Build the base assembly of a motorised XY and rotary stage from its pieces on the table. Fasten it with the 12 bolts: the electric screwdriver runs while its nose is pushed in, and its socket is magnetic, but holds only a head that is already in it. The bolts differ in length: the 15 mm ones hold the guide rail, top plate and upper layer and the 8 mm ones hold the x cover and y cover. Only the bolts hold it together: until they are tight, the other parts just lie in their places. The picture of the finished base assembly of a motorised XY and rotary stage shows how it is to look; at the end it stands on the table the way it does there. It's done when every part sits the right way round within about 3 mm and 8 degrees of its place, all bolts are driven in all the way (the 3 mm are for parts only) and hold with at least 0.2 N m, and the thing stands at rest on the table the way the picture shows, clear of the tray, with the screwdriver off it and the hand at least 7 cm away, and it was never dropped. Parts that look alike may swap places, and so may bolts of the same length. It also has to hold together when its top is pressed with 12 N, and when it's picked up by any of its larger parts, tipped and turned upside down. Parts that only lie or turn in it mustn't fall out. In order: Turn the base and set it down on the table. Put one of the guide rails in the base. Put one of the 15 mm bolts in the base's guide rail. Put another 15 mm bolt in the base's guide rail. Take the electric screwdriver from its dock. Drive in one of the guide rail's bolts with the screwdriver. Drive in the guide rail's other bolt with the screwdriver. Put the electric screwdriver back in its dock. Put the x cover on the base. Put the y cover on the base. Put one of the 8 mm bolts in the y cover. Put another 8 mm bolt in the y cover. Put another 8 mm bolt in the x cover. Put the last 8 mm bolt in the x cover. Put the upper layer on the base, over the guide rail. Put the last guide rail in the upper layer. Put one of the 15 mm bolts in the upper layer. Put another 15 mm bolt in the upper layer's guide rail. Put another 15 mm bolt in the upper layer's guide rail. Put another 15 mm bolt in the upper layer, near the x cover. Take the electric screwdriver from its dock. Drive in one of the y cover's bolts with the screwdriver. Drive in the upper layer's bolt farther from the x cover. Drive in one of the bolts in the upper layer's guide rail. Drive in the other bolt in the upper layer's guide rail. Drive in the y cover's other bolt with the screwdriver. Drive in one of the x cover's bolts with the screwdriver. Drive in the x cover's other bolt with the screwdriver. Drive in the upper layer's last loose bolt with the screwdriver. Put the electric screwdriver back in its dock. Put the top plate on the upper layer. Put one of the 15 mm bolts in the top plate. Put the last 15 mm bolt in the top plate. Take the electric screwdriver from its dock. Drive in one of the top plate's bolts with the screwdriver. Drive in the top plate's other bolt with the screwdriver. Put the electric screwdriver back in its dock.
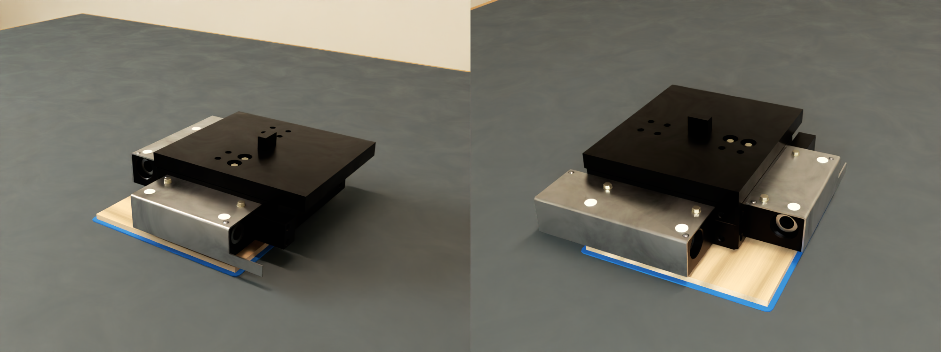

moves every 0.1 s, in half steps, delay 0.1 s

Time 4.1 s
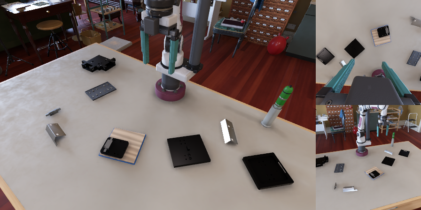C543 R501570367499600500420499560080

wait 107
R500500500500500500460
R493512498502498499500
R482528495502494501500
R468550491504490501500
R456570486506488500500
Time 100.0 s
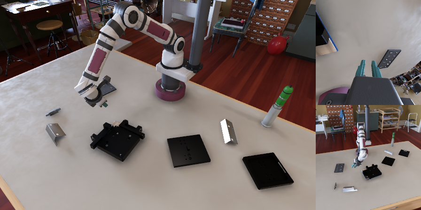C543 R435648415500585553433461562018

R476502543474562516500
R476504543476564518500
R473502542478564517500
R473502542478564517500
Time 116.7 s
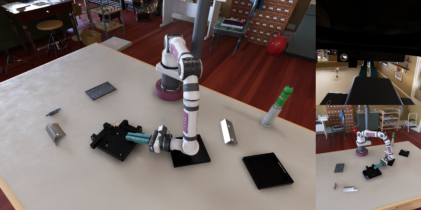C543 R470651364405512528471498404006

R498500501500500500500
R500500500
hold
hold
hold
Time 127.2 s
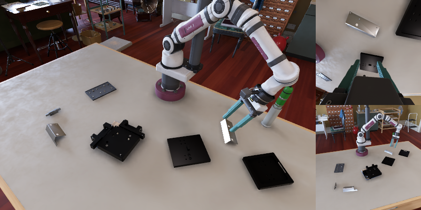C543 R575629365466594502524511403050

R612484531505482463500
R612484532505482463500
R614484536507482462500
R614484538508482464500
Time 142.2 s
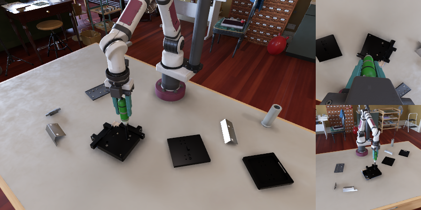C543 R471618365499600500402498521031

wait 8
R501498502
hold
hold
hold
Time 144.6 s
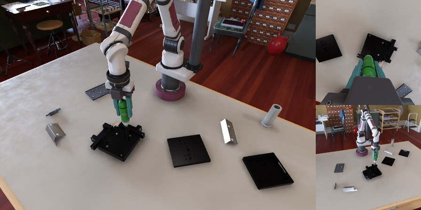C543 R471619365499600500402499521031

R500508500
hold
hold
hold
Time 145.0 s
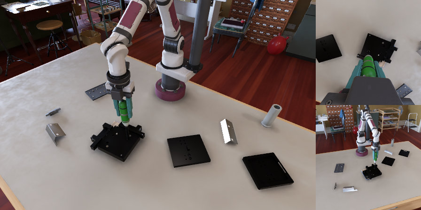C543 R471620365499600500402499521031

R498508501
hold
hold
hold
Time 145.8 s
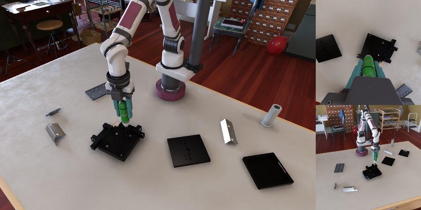C543 R471620365499600501402499521031

hold
R501508502
hold
hold
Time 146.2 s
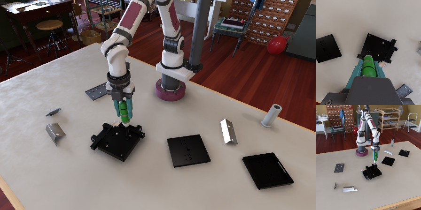C543 R471620365499600500402499521031

R498508501
hold
hold
R500508500
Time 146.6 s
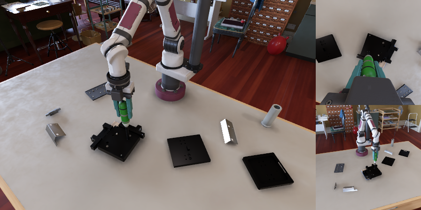C543 R471620365499600500402499521031

hold
hold
hold
hold
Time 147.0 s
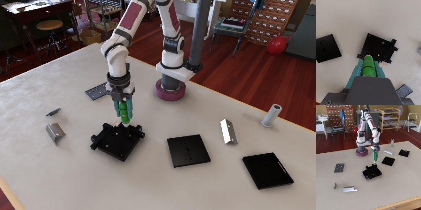C543 R471621365499600500402499521031

R500508500
hold
R498508501
hold
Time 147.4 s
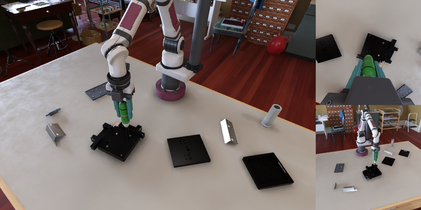C543 R471621365499600500402499521031

R500508500
hold
hold
hold
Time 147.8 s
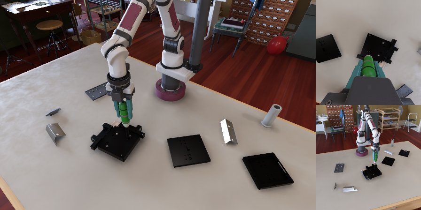C543 R471621365499600501402499521031

R498508501
hold
hold
hold
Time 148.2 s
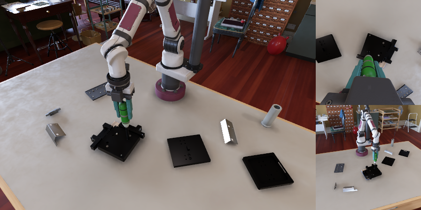C543 R471621365499600500402499521031

hold
R501508502
hold
R500508500
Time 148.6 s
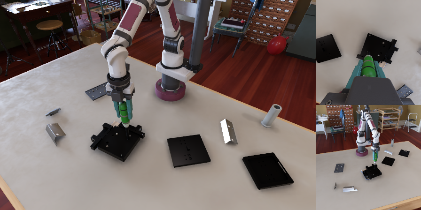C543 R471621365499600500402499520031

hold
hold
hold
hold
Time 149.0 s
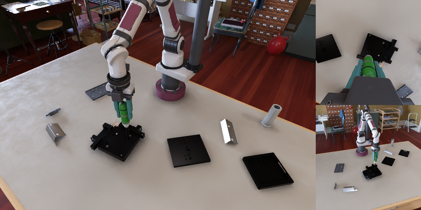C543 R471621365499600501402499521031

hold
hold
hold
R500506500
R498498501
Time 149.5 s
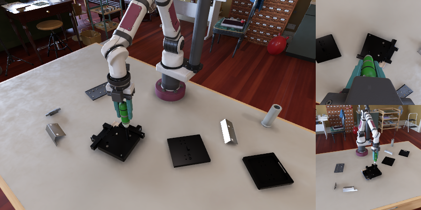C543 R471621365499600501402499521031

R498488501
R495484504
R488480508
R467482516
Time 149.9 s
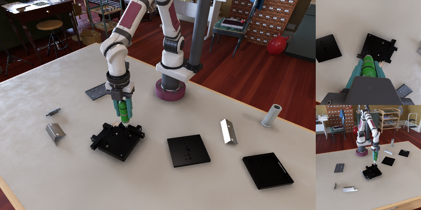C543 R470618365500600499402500521031

R446488527
R446492527
R455494524
R471498515
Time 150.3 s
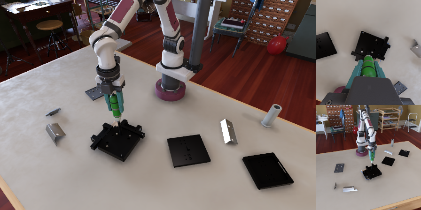C543 R461617370499600500402499521031

R490504507
hold
R500500500
hold
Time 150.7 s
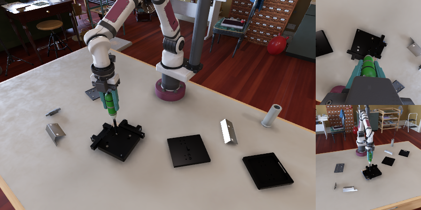C543 R458617372498600500402498521031

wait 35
R500500500
R500504500
R500508500
R500510500
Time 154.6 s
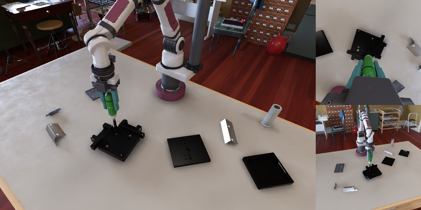C543 R458618372499600501402498521031

R500512500
hold
hold
hold
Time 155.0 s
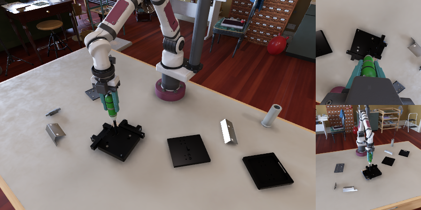C543 R458619372498600501402498521031

R500508500
hold
hold
R501508502
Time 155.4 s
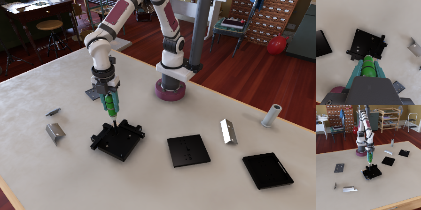C543 R458619372498600501402498521031

hold
hold
hold
hold
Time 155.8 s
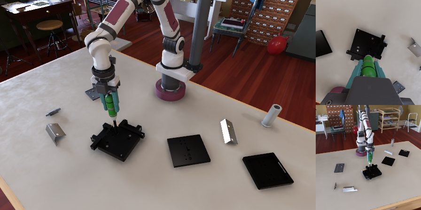C543 R458619372498600500402498521031

R500510500
hold
hold
R501508502
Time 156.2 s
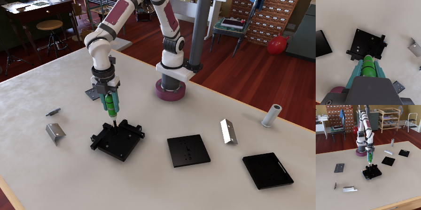C543 R458619372498600501402498521031

hold
hold
hold
R500510500
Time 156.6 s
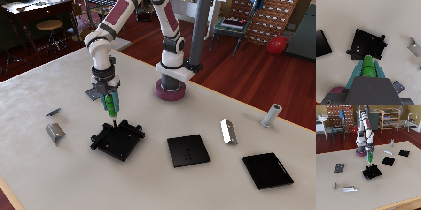C543 R458619372498600500402498521031

hold
hold
R501508502
hold
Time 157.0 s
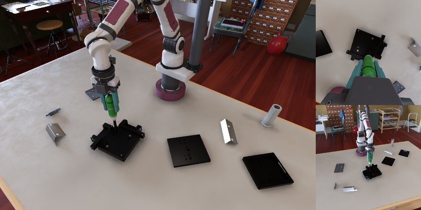C543 R458619372498600501402498521031

hold
R500510500
hold
hold
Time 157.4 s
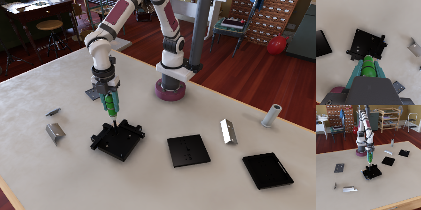C543 R458619372498600501402498521031

R501508502
hold
hold
R500508500
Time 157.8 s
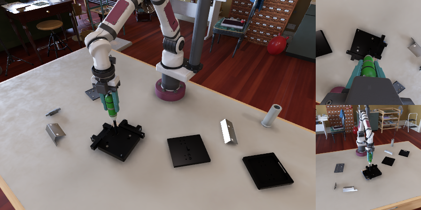C543 R458619372498600500402498521031

hold
hold
hold
R500510500
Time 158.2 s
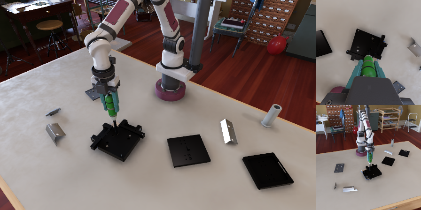C543 R458619372498600501402498521031

hold
R501508502
hold
hold
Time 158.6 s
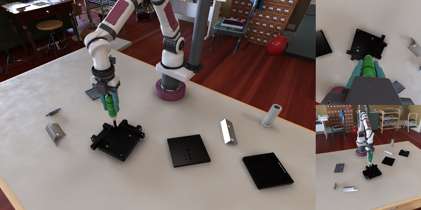C543 R458619372498600500402498521031

hold
R500510500
hold
hold
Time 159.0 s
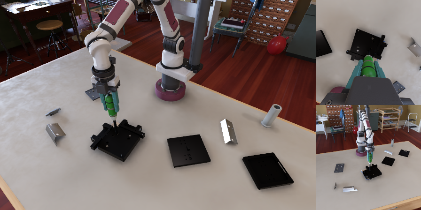C543 R458619372498600501402498521031

hold
R501508502
hold
hold
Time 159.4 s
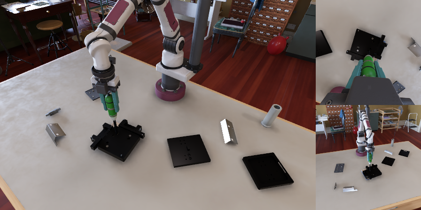C543 R458619372498600500402498521031

R500508500
hold
hold
hold
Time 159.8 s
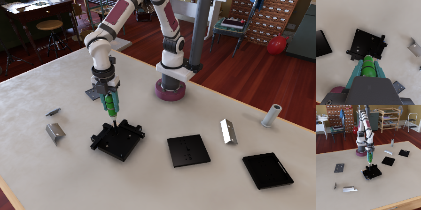C543 R458619372498600501402498521031

hold
hold
hold
hold
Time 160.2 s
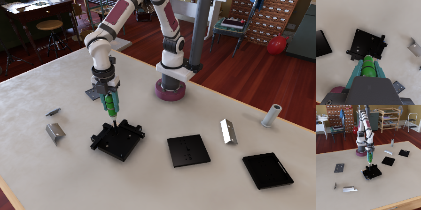C543 R458619372498600501402498521031

hold
hold
hold
hold
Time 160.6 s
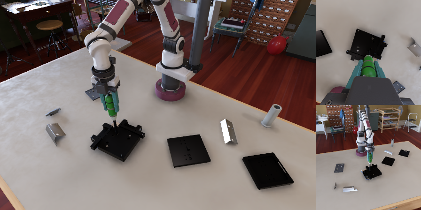C543 R458619372498600501402498521031

hold
hold
hold
hold
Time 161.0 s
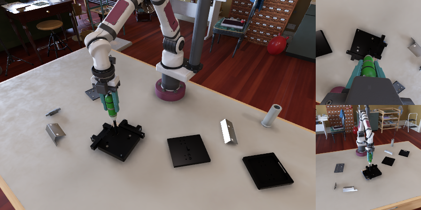C543 R458619372498600501402498521031

hold
hold
hold
hold
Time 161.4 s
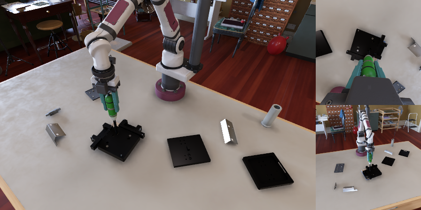C543 R458619372498600501402498521031

hold
hold
hold
hold
